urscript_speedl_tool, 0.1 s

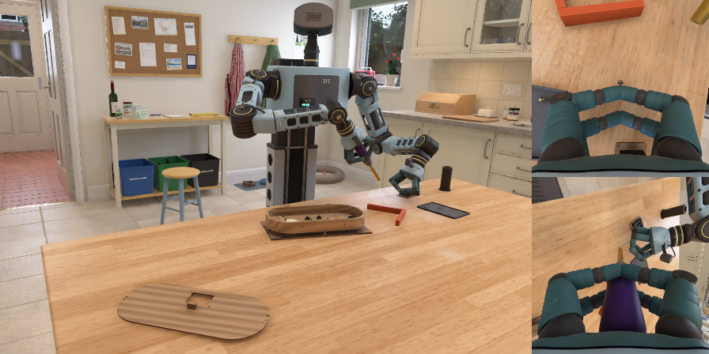R 362 292 1448, 58 76 30, 77 -63 10, 0, tips 19 -5 106, 19 6 106, -19 14 108, -19 -13 108. L 512 441 1489, -48 83 -29, -70 -17 69, 0, tips 19 4 108, 19 -4 108, -19 -4 108, -19 4 108. Base. Camera 1228, 1 25 97, 100 -2 0

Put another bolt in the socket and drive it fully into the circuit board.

speedl(in_tool([-0.004, -0.019, 0.031, -0.15, 0.03, -0.23]), a=5) # right
rq_move(255) # right
set_thumb([0.000, 0.000, 0.000]) # right
set_index([0.000, 0.000, 0.000]) # right
set_middle([0.000, 0.000, 0.000]) # right
set_ring([0.000, 0.000, 0.000]) # right
speedl(in_tool([0.028, 0.066, 0.027, -0.06, 0.29, 0.56]), a=5) # left
rq_move(255) # left
set_thumb([0.000, 0.010, 0.006]) # left
set_index([0.000, -0.010, 0.011]) # left
set_middle([0.000, -0.010, 0.010]) # left
set_ring([0.000, 0.010, 0.010]) # left
set_base([0.000, 0.000, 0.00])
